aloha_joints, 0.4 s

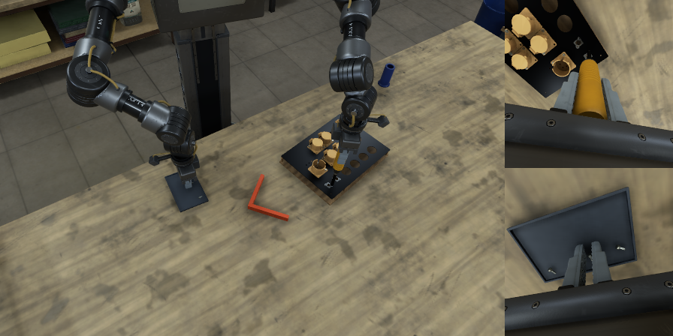R joints 76 25 -108 86 -66 -11 57, 510 -207 16, 0 0 -100, -100 -7 0, 10. L joints 99 10 -127 51 -66 28 20, 673 228 193, 0 0 -100, 91 -42 0, 30. Torso joints 773. Base. Camera 1242 -256 1047, -56 21 -80, 31 95 3
[1.724, 0.172, -2.218, 0.898, -1.155, 0.495, 0.346, 0.27, 1.321, 0.437, -1.879, 1.509, -1.145, -0.200, 0.994, 0.09, 0.773, 0.000, 0.000, 0.000]

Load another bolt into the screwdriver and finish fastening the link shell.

[1.720, 0.170, -2.220, 0.892, -1.153, 0.498, 0.344, 0.00, 1.345, 0.413, -1.859, 1.540, -1.188, -0.194, 1.048, 0.09, 0.772, 0.000, 0.000, 0.000]
